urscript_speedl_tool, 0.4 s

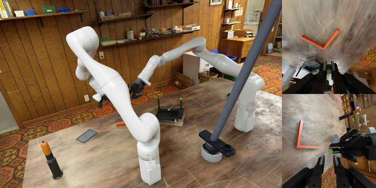R -130 520 1014, -64 62 -44, -66 -74 -8, 23. L -201 552 972, 46 87 17, -56 14 81, 10. Camera 708, -4 44 90, 100 9 0

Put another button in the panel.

speedl(in_tool([0.000, -0.001, 0.001, 0.00, 0.00, -0.01]), a=5) # right
rq_move(186) # right
speedl(in_tool([-0.032, -0.004, 0.005, 0.02, -0.04, 0.18]), a=5) # left
rq_move(255) # left
